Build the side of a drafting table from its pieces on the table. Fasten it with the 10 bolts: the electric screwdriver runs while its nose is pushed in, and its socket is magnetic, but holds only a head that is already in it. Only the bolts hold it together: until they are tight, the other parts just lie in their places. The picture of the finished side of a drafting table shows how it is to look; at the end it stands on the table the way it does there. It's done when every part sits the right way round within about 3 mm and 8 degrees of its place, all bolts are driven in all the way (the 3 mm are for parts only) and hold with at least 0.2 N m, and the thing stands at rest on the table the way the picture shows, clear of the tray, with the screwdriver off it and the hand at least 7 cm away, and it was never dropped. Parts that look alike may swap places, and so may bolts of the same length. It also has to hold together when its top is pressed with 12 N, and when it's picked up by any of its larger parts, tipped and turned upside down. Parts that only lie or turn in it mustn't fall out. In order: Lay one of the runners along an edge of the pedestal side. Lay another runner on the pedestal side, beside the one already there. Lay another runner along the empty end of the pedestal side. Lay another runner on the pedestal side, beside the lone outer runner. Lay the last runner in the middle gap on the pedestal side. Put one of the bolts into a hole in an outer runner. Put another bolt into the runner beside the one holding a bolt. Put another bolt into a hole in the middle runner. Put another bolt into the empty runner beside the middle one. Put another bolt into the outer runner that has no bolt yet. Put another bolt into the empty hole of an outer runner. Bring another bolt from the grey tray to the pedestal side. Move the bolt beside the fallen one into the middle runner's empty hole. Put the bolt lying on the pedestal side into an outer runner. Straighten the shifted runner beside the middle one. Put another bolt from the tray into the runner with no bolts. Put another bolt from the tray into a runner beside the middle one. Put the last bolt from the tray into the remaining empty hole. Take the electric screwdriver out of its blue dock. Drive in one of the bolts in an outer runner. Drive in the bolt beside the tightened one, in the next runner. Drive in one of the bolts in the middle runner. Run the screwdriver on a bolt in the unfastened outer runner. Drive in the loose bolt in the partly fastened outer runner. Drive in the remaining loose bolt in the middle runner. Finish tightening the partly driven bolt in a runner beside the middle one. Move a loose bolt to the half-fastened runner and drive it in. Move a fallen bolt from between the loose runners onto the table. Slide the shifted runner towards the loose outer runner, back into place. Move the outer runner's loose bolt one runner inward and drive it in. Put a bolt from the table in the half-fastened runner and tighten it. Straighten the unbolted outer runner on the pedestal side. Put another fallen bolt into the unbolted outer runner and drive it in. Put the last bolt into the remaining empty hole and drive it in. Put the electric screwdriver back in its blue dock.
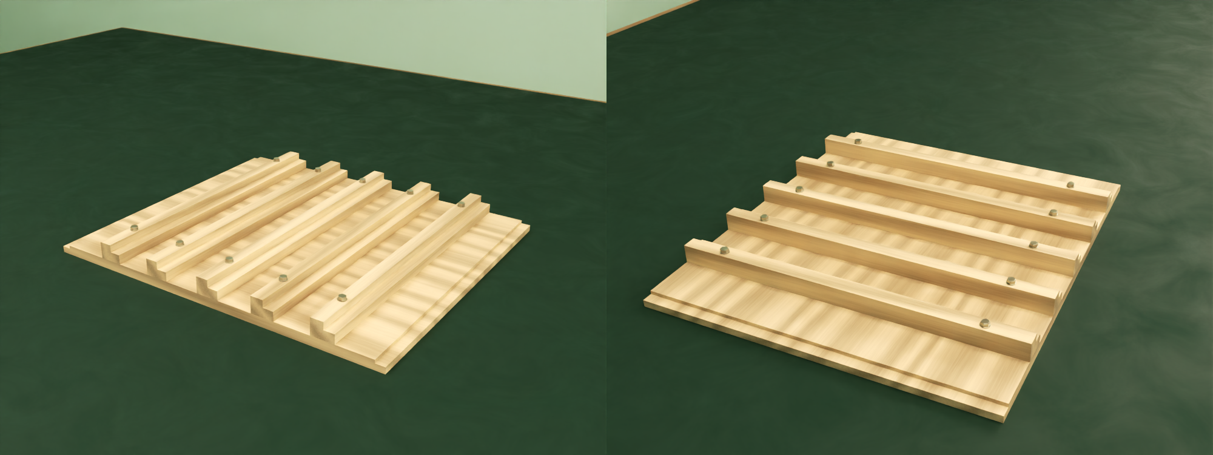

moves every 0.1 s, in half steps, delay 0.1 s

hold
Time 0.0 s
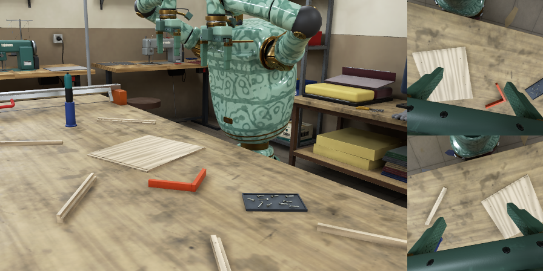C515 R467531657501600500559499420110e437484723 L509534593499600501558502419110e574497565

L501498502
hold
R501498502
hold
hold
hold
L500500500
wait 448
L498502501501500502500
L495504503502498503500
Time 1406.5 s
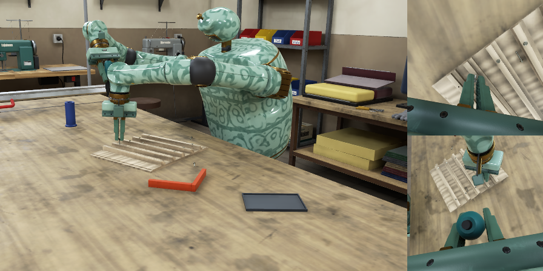C515 R415554636535580450418500442030e416540727 L430597594494600498599506509006e500535572

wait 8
L501500502
L501502502
L503504501
hold
L501502502500500500503
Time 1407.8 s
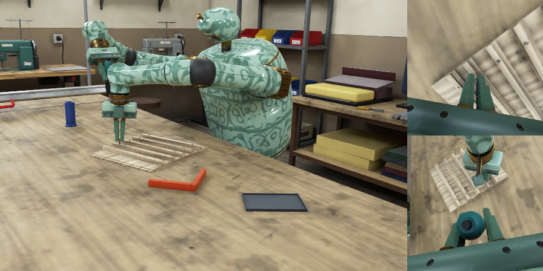C515 R415554636535580450418500442030e416540727 L430598594494600498599506509006e500536571

L501500502
L500500500500500500505
L502498499
hold
hold
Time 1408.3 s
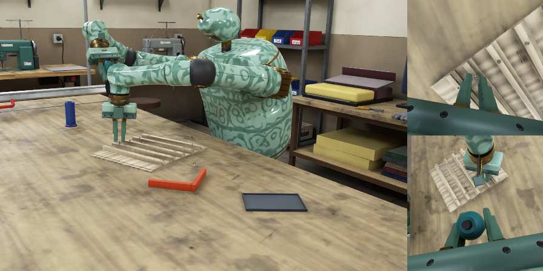C515 R415554636535580450418500442030e416540727 L430598594494600498599506509013e500536572

L501494502
L501488502
L501476502
L501464502
L501460502
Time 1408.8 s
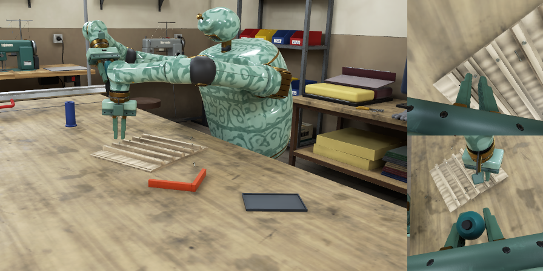C515 R415554636535580450418500442030e416540727 L430595594494600498599506509013e500534572

L500464500
L500476500
L500488500
hold
L503498501
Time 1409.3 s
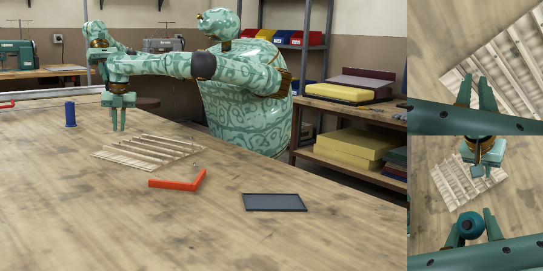C515 R415554636535580450418500442030e416540727 L430589594494600498599506509013e500530573

hold
hold
hold
hold
hold
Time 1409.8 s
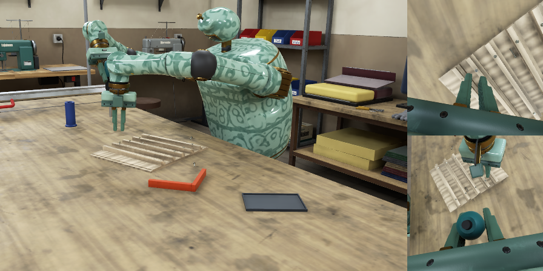C515 R415554636535580450418500442030e416540727 L430589594494600498599506509013e500530573

hold
hold
hold
hold
hold
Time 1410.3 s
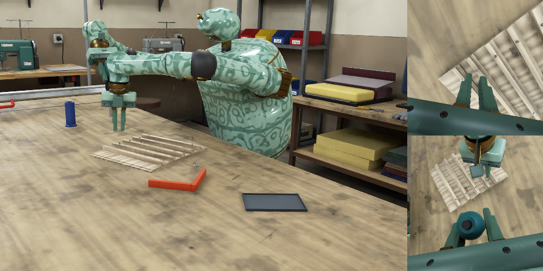C515 R415554636535580450418500442030e416540727 L430589594494600498599506509013e500530573

hold
hold
hold
R505498497 L504498499504500502500
R507498488 L506498498508498504496
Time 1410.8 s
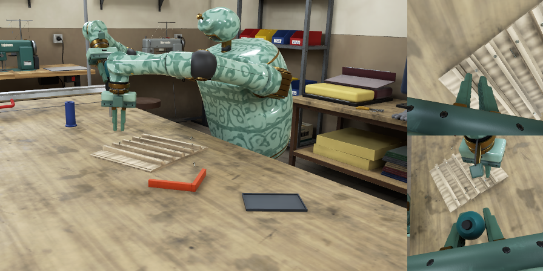C515 R415554636535580450418500442030e416540727 L430589594494600498599506509013e500530573

R513498472 L511500495518494505500
R519500456 L518500491528492505500
R525502437 L525502488540488509500
R530502422 L532500486549484513492e563562419
R535502412 L535500484557484513500
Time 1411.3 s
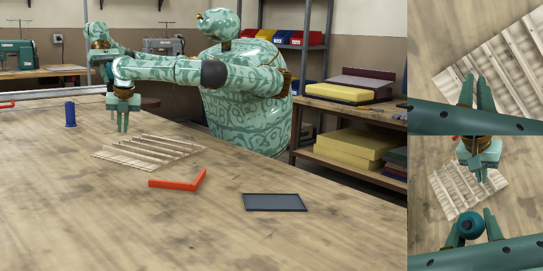C515 R420555624535580451418500442030e415540719 L434589592487597522598509518000e508535562

R535502409 L534500482560484510500
R535500409498500501500 L530496484554486509500
R536500413 L527496487546488508500
R531502421 L519496489535492505500
R526502434498500501500 L514498493523496502500
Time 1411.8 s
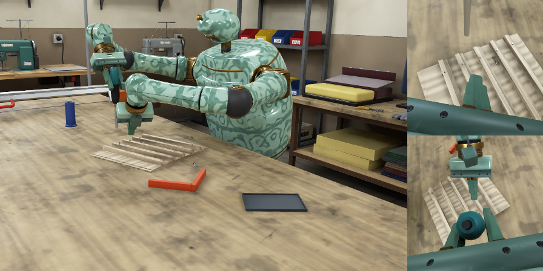C515 R429557601535580451419500442030e417539697 L442590587474576560594505534000e525553546

R519498453 L508498497513498501500
R514496471
R507496486
hold
hold
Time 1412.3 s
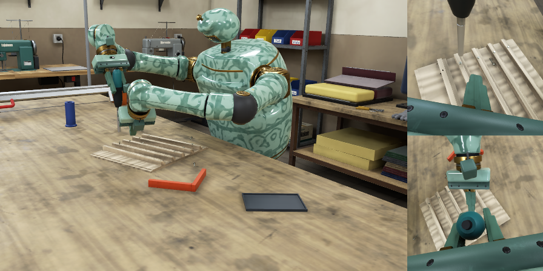C515 R432557591535580451419499442030e420538687 L443590586473570566593502536000e529557545

R501498502
hold
hold
R501496502
hold
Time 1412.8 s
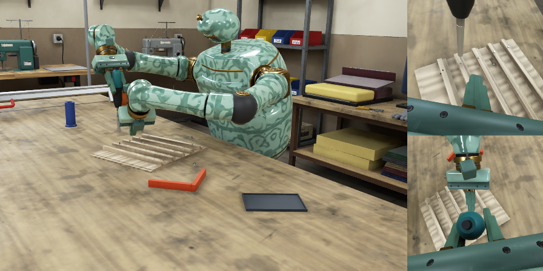C515 R432557591535580450419499442030e420538686 L443590587473571566593502536000e529557545

hold
hold
hold
hold
hold
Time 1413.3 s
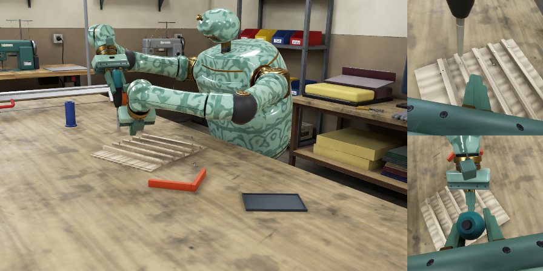C515 R432557591535580450419499442030e420538686 L443590587473571566593502536000e528557545

hold
hold
hold
R501504502 L503508501
R501514502 L503520501
